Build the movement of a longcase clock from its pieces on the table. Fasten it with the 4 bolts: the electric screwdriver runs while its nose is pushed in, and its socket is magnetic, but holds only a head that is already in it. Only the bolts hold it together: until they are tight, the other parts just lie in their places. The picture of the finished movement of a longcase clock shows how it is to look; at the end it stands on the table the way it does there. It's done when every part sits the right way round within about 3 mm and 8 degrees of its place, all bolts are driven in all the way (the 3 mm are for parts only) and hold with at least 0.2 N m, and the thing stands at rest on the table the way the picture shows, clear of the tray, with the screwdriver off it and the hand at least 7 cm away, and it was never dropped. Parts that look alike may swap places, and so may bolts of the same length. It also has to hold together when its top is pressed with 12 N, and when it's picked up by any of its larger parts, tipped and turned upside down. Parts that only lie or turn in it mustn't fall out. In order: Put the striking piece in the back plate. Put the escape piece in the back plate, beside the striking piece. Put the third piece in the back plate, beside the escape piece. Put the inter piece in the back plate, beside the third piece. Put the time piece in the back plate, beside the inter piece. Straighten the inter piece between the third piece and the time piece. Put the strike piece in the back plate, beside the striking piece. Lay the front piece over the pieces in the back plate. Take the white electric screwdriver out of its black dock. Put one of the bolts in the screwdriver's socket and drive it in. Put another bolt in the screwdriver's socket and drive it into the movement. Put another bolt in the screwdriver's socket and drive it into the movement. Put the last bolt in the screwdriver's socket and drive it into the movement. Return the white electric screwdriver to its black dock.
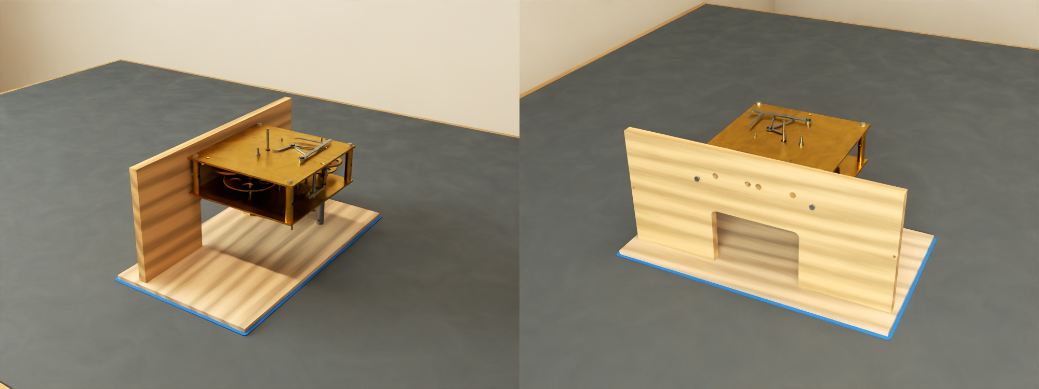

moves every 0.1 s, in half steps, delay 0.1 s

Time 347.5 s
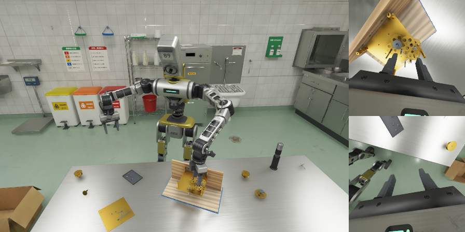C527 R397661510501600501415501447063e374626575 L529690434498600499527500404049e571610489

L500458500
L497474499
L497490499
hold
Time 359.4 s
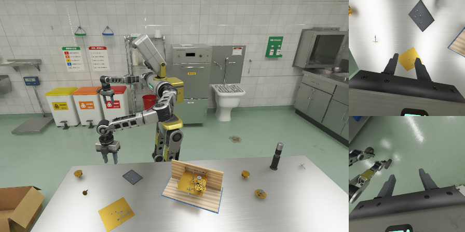C527 R351661628501600500406501535063e390624687 L408671446500600500599500484044e482606465

R499500498 L504498500 B555498467
R499498494 L511498498500498500500 B549498471
R497498490500498500500 L514500496500496500500 B542499476
R496500486500496500500 L518500491500496500500 B533499481
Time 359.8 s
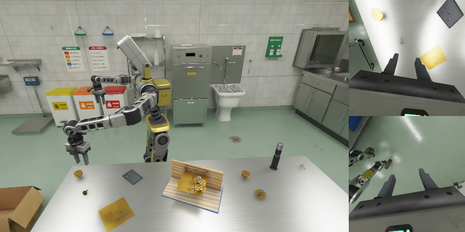C527 R332661631501600500410501544063e377624687 L372671445501600500597499475044e446606457

R497500483500496500500 L523498488500496500500 B522500487
R496498481500496500500 L527496486498494501500 B511500493
R495498480500494500500 L528498485
R495498480501494502500 L525500487501496502500
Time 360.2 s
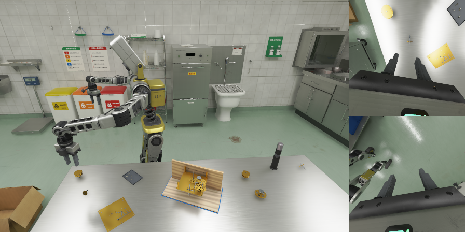C527 R324661629501600500410501544063e368625684 L364671443501600499597499475044e434606453

R496498486 L516500492
R496500493500498500500 L507500496500498500500
hold
hold
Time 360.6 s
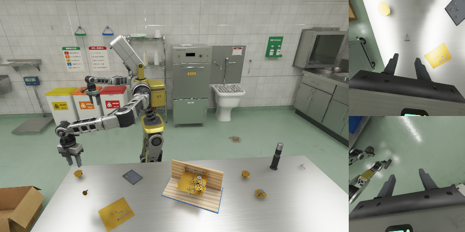C527 R324661626501600500409501541063e366626681 L368671441500600500597500477044e438606453

hold
hold
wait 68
L500512500500498500500
L501532502500496500500
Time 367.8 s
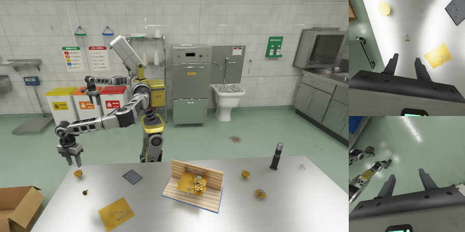C527 R323661626501600500409501541063e366626681 L368672441500600500597500477044e438606452

L502556503500492500500
L500574504500488500500
L499588505500486500500
L498596504500484500500
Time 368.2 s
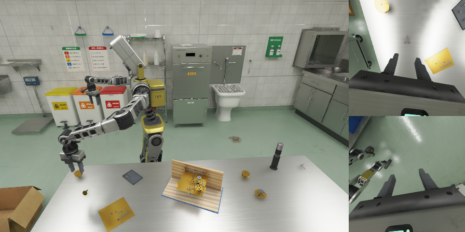C527 R323661626501600500409501541063e366626681 L368685442500600500599500484044e437609453

L500594500500484500500
L500588500500488500500e473526509
L501576502500492500500
L500562500500494500500
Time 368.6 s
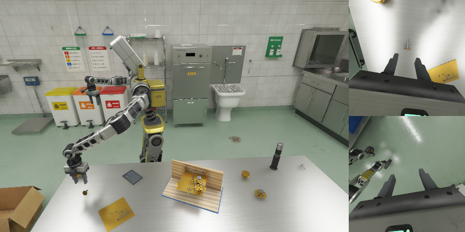C527 R323661626501600500409501541063e366626681 L368706442501600500600499494044e430616455

L500550500
L501538502
L501524502
hold
